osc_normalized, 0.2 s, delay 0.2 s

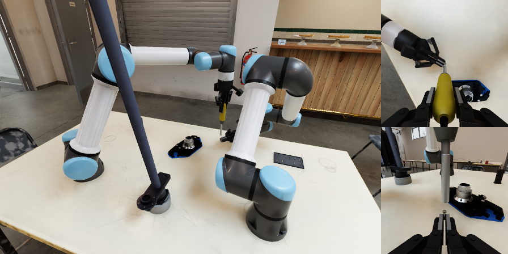R 480 -175 73, -60 79 -17, 80 60 0, 2. L 464 -154 271, 1 -1 -100, -94 34 -1, 29. Camera -506 -309 682, 83 28 -48, 33 -94 1

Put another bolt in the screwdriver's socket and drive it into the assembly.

[0.000, 0.001, 0.000, 0.000, 0.000, 0.000, 0.99, 0.000, 0.001, 0.000, 0.000, 0.000, 0.000, 0.54]
